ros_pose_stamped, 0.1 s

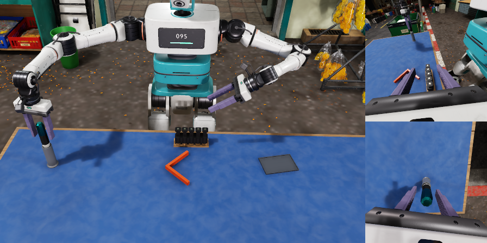R 537 -535 173, 0 0 -100, -18 -98 0, 64. L 374 136 234, 3 -84 -55, -100 -3 0, 72. Base. Camera 1529 54 1082, -77 -2 -64, -4 100 1
right_pose: {position: {x: 0.5368, y: -0.5352, z: 0.1734}, orientation: {x: 0.996, y: -0.088, z: -0.001, w: 0.001}}
right_gripper: {position: 0.0637}
left_pose: {position: {x: 0.3740, y: 0.1365, z: 0.2338}, orientation: {x: 0.631, y: -0.612, z: 0.343, w: 0.332}}
left_gripper: {position: 0.0718}
base: {forward: 0.0000, left: 0.0000, turn_left: 0.000}

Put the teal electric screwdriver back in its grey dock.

right_pose: {position: {x: 0.5363, y: -0.5352, z: 0.1753}, orientation: {x: 0.996, y: -0.088, z: -0.001, w: 0.001}}
left_pose: {position: {x: 0.3738, y: 0.1367, z: 0.2339}, orientation: {x: 0.630, y: -0.613, z: 0.342, w: 0.331}}
